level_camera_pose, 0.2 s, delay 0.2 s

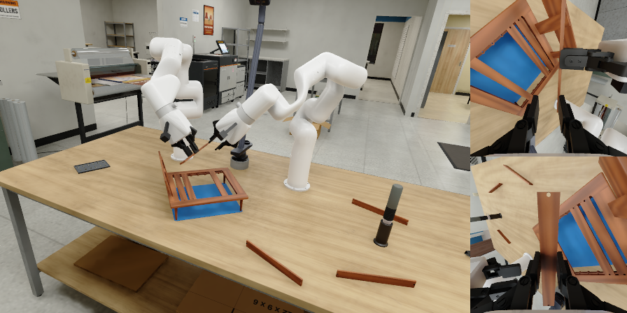R -147 396 1007, 57 80 -20, -76 60 25, 24. L -48 373 1035, -63 74 22, -70 -67 25, 30. Camera 646, 2 38 92, 100 -5 0
R463599502557580480424560525024 L488593509437574522430433525030

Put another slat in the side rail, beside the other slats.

R467607505529596496404529504019 L497601493446584506417446509030
